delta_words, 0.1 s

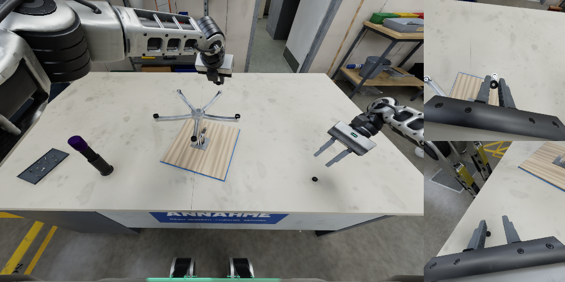R 376 434 286, -61 72 -33, -56 -10 82, 34. L 25 289 537, 16 82 56, 97 -1 -26, 17. Base. Head 0 50. Camera 546, 0 77 64, 100 0 0

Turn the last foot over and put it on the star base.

R right 31 down 27 away 4 ccw 5 tipright 9 L right 1 down 13 tipleft 1 close 17 B500500500 E500500
